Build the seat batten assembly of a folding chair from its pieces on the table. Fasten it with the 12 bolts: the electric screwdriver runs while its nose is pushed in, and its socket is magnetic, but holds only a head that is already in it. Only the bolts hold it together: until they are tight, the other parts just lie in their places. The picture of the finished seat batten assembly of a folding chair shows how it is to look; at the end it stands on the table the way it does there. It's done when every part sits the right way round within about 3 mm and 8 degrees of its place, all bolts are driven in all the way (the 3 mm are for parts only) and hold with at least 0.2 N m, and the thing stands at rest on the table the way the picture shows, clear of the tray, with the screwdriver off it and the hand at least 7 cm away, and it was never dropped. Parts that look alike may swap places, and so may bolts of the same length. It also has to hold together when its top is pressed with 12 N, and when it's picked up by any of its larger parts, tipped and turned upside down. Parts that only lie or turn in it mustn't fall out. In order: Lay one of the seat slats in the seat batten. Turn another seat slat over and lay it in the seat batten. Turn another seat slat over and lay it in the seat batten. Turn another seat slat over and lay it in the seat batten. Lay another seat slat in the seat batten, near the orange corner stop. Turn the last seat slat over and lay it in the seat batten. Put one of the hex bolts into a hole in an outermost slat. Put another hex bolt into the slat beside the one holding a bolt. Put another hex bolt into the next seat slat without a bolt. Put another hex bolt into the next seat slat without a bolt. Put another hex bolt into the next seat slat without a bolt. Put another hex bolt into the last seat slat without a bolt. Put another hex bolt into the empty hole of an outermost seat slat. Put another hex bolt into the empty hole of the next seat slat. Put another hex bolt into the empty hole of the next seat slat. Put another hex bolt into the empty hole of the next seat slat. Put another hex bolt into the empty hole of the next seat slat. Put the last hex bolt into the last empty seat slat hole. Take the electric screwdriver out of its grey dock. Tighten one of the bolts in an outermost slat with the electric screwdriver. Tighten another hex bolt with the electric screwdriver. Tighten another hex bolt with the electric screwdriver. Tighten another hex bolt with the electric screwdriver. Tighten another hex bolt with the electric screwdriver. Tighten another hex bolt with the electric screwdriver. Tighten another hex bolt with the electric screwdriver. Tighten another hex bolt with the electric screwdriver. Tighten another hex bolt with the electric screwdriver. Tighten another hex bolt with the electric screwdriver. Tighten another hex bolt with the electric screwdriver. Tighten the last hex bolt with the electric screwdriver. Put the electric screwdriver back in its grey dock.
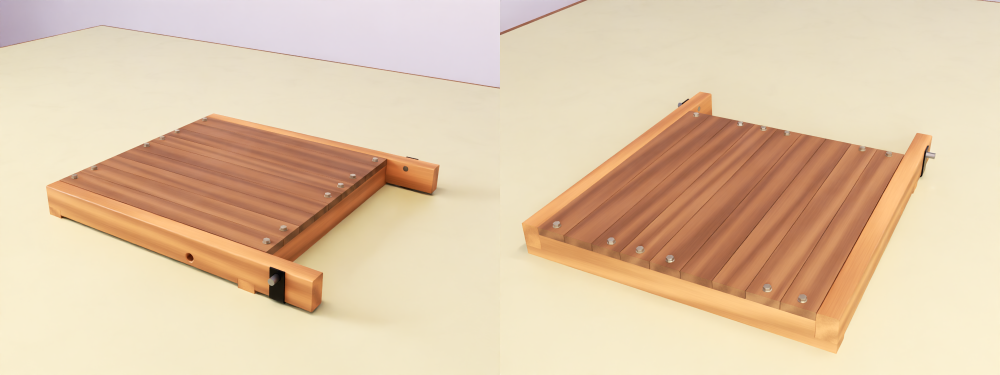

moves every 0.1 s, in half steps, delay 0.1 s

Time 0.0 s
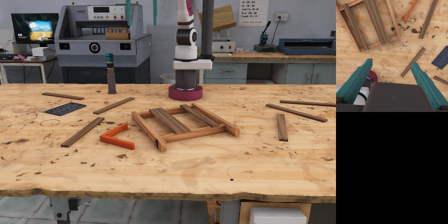C519 R482509510500600500400500504080

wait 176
R498504504500500500460
R493518511500504500500
R486534523500506500500
R479552536500510500500
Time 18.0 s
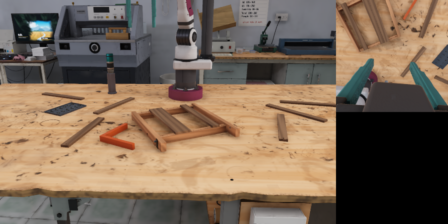C519 R481512512500600500400500506067

R474566546500512500500
R472574550500514500500
R471576552501514502500
R469576553501514502500
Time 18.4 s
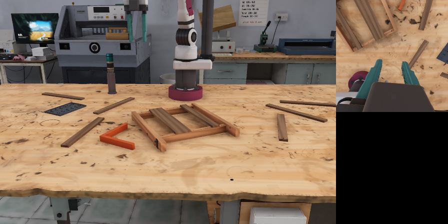C519 R475526521500600500401501515040

R469576553501514502500
R468578552501514502500
R469578553501514502500
R469576553503514501500
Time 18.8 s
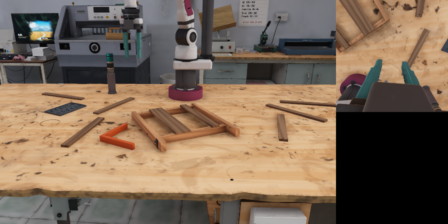C519 R469543532500600499403501525040

R469576553503514501500
R466578553501514502500
R466578553501514502500
R469578553501514502500
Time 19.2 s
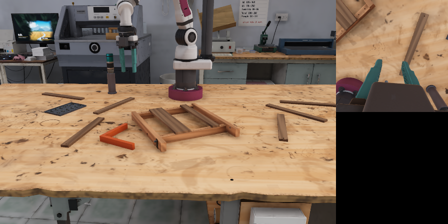C519 R462559544501600500406501535040

R469576553502514503500
R469576553502514503500
R470576551501514502500
R471578545501512502500
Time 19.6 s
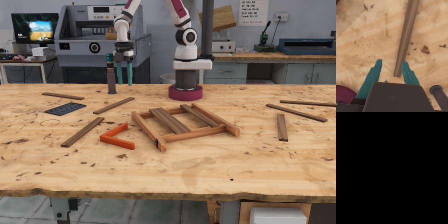C519 R456576555501600500410501544040

R477570535502508503500
R486556520502504503500
R493538509501502502500
R497518502
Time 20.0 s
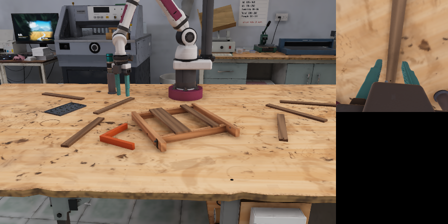C519 R452589561500600500413500549040

hold
hold
R500500500
hold
hold
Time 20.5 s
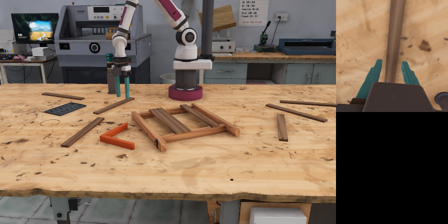C519 R452591561500600500413500550040

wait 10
R500502500
R500512500
R500520500
R499524498
R500522500500502500500
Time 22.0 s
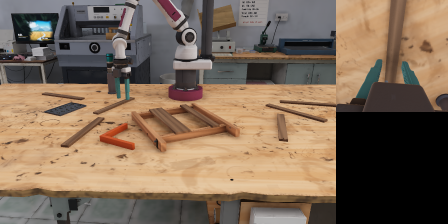C519 R452593561500600500413500549040

R500512500
R500504500500500500494
hold
hold
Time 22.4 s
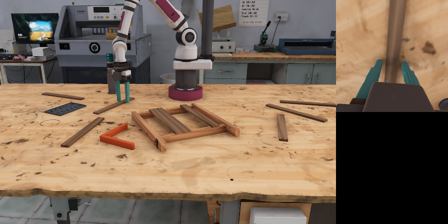C519 R452596561500600500413500550040

hold
R500500500500500500494
hold
R500500500500500500494
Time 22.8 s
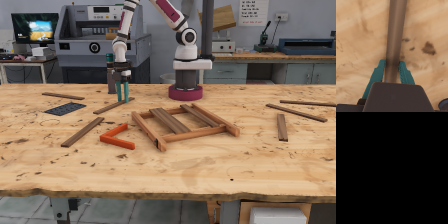C519 R452596561500600500413500550028

hold
hold
hold
R500500500500500500494
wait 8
R500494500
R500478500
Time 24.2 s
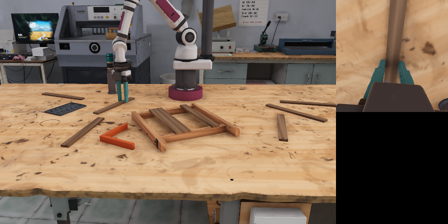C519 R452596561500600500413500550026

R502458496
R511436487500496500500
R522432471500490500500
R541454448500482500500
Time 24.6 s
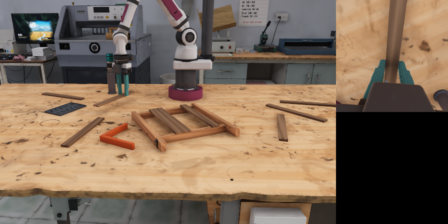C519 R453586559499600500412499548026

R558478433499476498500
R568492427498472497500
R572496429498472497500
R575500431498472497500
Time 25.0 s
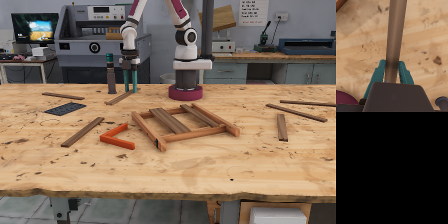C519 R465581546499600501405499532026

R579500434498472497500
R583498436496472498500
R586498441496472498500
R586498446498472497500
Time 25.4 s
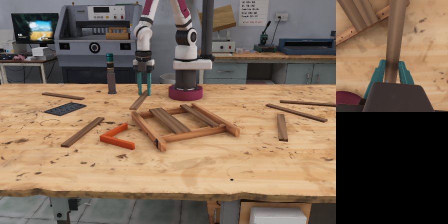C519 R482580532498600501401498513026

R590498451498472497500
R593498453498472497500
R594498458498472497500
R596500461500472496500
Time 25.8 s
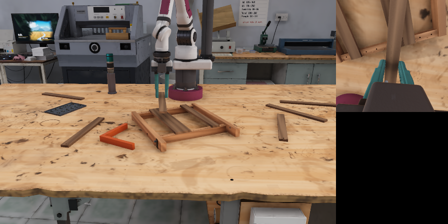C519 R500580522498600501400498493026

R599500466500472496500
R599498471498472497500
R597500475498472497500
R591512480500474496500
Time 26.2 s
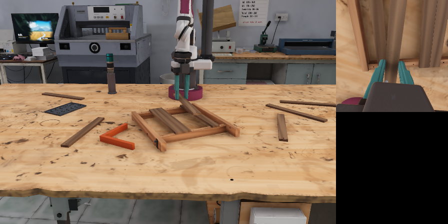C519 R520580516498600500404498473026

R574524488500478496500
R544530495500486496500
R518530499
R504518500
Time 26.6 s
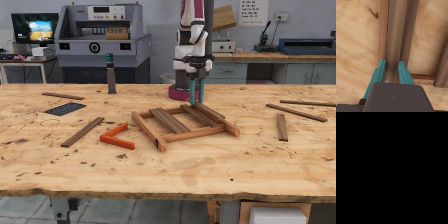C519 R533585514499600500408500461026

R502506499
hold
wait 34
R500502500501500497500
R502504499503500493500
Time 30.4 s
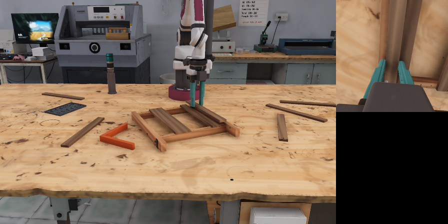C519 R533586513500600500408500461026

R503506498505502490500
R503506498505502490500
R502504499
R501506502
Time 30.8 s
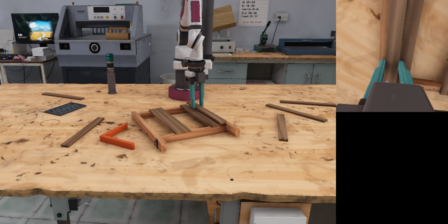C519 R534587513506600504408507461026

R498504501
hold
R496500498
hold
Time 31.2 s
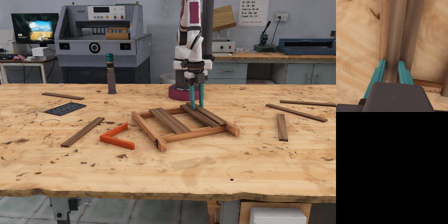C519 R534588513507600504408508462026

R499500498498500501500
R499500498498500504500
R500502500497500507500
R500504500496500509500
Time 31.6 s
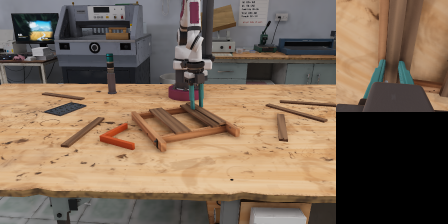C519 R533588513506600503408506461026

R500504500496500509500
R501502502497500507500
hold
R500500500500500500515
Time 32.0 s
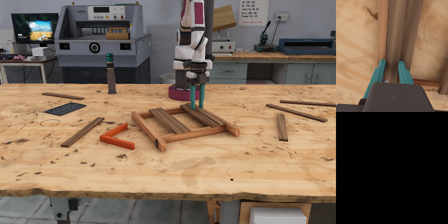C519 R533589513499600500408500461026

R500500500500500500506
hold
hold
hold
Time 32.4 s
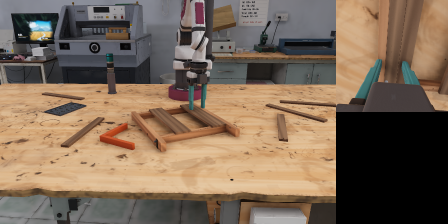C519 R533589513499600500408499461037

hold
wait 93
R500496500
R502480499
R511464498497502499508
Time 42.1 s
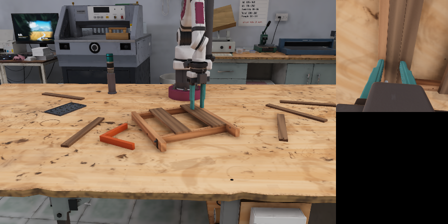C519 R533588513499600500408499461032

R540460497492510498500
R571462497487518494500
R586472495484522493500
R587482494481522492500
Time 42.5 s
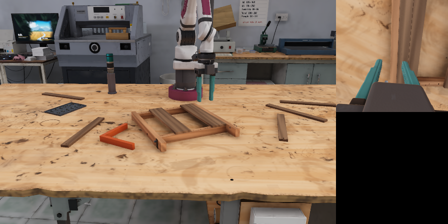C519 R543580512501600493405498469040

R581490498483520494500
R572492499485518495500
R563494497487516494500
R559496497488514496500
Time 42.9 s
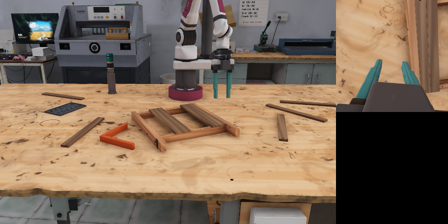C519 R559577512501598481401498484040

R555498498488512496500
R553500499488512496500
R555502498489514497500
R559502497489514497500
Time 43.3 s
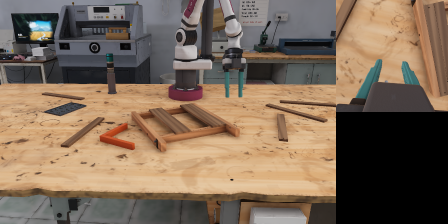C519 R570577511500596472400498493040

R568504497486516497500
R577506496483518499500
R590512495481522500500
R599516494478524499500
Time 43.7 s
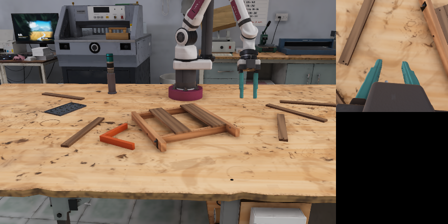C519 R585578510496592462400498506040

R602518495478524502500
R602520495478524502500
R595526495479522503500
R581532496480520502500
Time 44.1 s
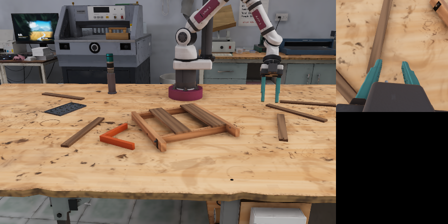C519 R606582510486585449403498525040

R553536499488512500500
R525536499495504499500
R509524499
hold
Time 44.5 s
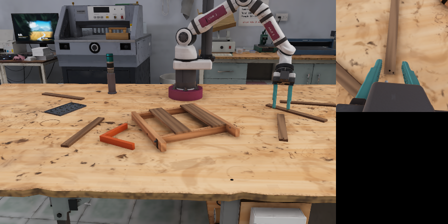C519 R615589509480581445406499533040

hold
hold
hold
hold
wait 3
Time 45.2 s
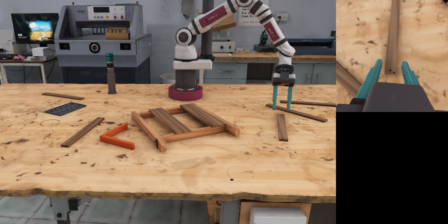C519 R615589509481581444405500532040

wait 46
R501510497500502500500
R501522497
R502528499
R502528499
R500518500
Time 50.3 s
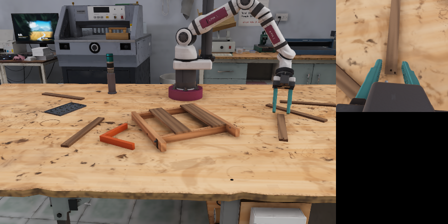C519 R616593509480581445406500533040

R500506500500500500497
R500500500500500500509
hold
R500500500500500500497
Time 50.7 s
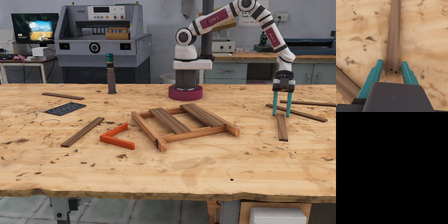C519 R616595509480581445406500533037

hold
hold
R500500500500500500497
hold
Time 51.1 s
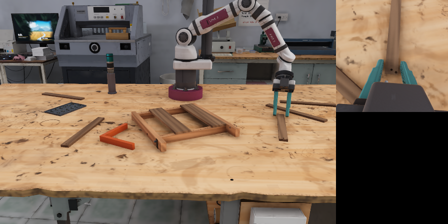C519 R616595509480581445406500533031

R500500500500500500497
hold
R500500500500500500497
hold
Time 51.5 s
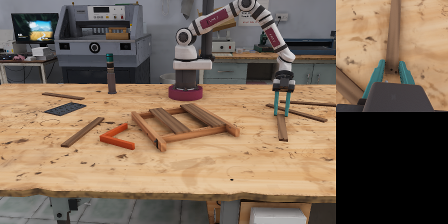C519 R616595509480581445406500533027

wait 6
R499496498502500499500
R499480494508502498500
R497460488516502495500
R493438481525502492500
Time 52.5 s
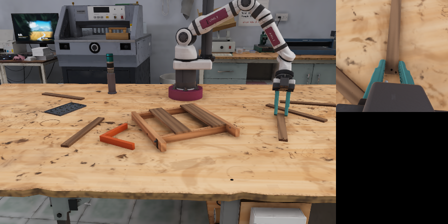C519 R616594508480582447406500534027

R490420476531502489500
R490412476532502488500
R489412481535502488500
R486414492537502487500
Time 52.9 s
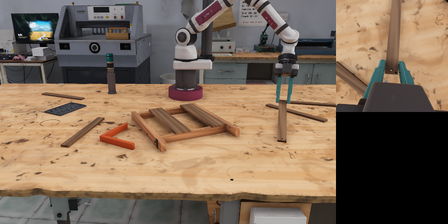C519 R614578504487593465406500535027

R484416500537500487500
R482418513537498487500
R481422523538498489500
R480426533539498488500
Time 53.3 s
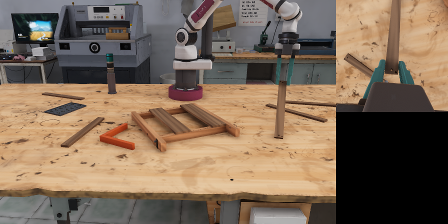C519 R611561504496599490406500534027

R478430541539496488500
R477432547539496488500
R476436549538496489500
R474440550538496489500
